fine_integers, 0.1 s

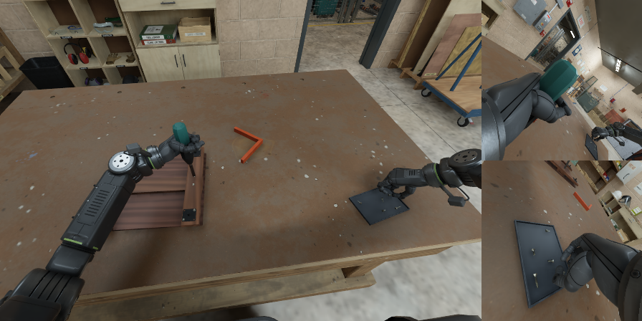R 430 -506 25, 1 0 -100, 58 81 0, 4, tips 14 27 90, 15 51 92, 6 37 62, -8 34 56, -18 33 50. L 556 39 190, -26 -96 1, -96 26 -8, 0, tips 14 -38 97, 19 -20 92, 6 -34 63, -8 -32 62, -19 -31 61. Base. Camera 129 -12 599, 65 -8 -76, -12 -99 0
42996,-50569,2483,9576,29838,-22,402,1423,2749,9039,1502,5139,9189,563,3682,6190,-849,3381,5562,-1804,3311,4954,55559,3881,18982,9609,-13614,10733,0,1353,-3830,9730,1850,-1972,9200,580,-3367,6288,-829,-3239,6210,-1874,-3126,6083,0,0,0

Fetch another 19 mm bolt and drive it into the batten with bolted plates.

43042,-50545,2488,9575,29847,-37,408,1447,2774,8975,1502,5098,9120,561,3654,6119,-852,3392,5498,-1786,3314,4964,55446,4109,18628,9543,-13547,10760,0,2221,-5345,9034,2231,-296,7435,585,-3422,5898,-868,-3389,5502,-1800,-3322,5024,0,-8,0
